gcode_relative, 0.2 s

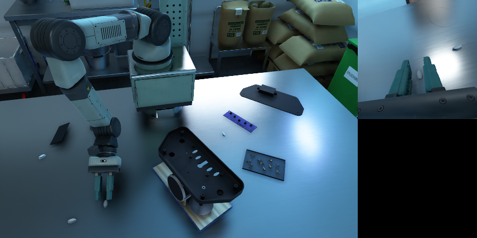R 457 -258 800, 86 -14 -48, -16 -99 0, 25. Camera 883 -114 1517, -70 16 -69, 20 98 2

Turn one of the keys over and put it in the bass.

G91 G1 X0.5 Y-0.9 Z-9.2 A0.0 B0.0 C-1.1 S24.5
